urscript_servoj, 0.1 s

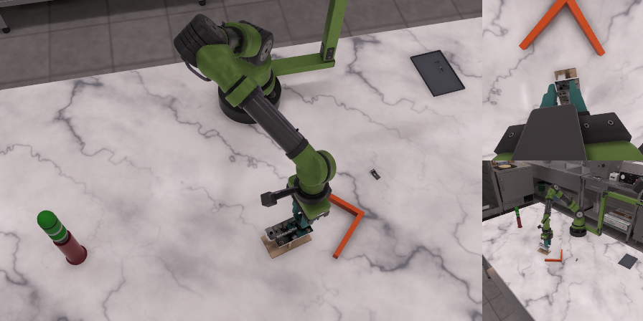R joints 43 43 66 107 -66 72 -83, 401 37 82, -1 0 -100, 97 25 -1, 27. Camera 816 -187 1096, -49 10 -86, 20 98 0
servoj([0.7530, 0.7571, 1.1435, 1.8710, -1.1436, 1.2558, -1.4555])
rq_move(182)

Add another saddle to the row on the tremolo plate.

servoj([0.7417, 0.7711, 1.1270, 1.8741, -1.1547, 1.2367, -1.4389])
rq_move(255)
